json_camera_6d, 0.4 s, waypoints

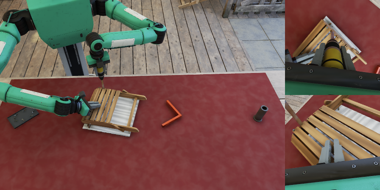R -248 52 1304, 65 -3 76, 61 62 -50, 7. L -227 -122 1295, 0 63 78, 92 -30 25, 34. Base. Camera 1136, 1 -64 -77
{"right": {"position": [-0.248, 0.052, 1.304], "rotation": [0.455, -0.787, -0.417, 0.609, 0.616, -0.499], "gripper": 0.007}, "left": {"position": [-0.227, -0.122, 1.295], "rotation": [-0.385, -0.718, 0.580, 0.923, -0.297, 0.246], "gripper": 0.034}, "base": [0.000, 0.000, 0.000]}

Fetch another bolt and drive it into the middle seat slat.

{"right": {"position": [-0.248, 0.055, 1.307], "rotation": [0.459, -0.786, -0.413, 0.609, 0.618, -0.497], "gripper": 0.009}, "left": {"position": [-0.227, -0.128, 1.287], "rotation": [-0.385, -0.717, 0.581, 0.923, -0.294, 0.249], "gripper": 0.000}, "base": [0.000, 0.000, 0.000]}
